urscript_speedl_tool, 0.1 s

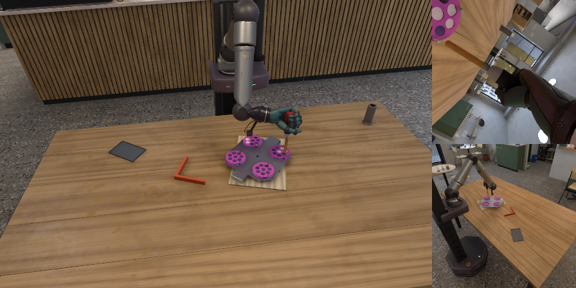R 295 676 910, 70 16 -69, 69 6 72, 0, tips 36 62 104, 20 35 72, 5 34 71, -9 31 66, -22 30 62. Base. Camera 877, -3 62 78, 100 4 0

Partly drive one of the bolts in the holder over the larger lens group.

speedl(in_tool([0.017, -0.014, 0.007, -0.05, 0.03, 0.02]), a=5)
rq_move(255)
set_thumb([0.000, 0.000, 0.000])
set_index([0.000, 0.000, 0.000])
set_middle([0.000, 0.000, 0.000])
set_ring([0.000, 0.000, 0.000])
set_little([0.000, 0.000, 0.000])
set_base([0.000, 0.000, 0.00])
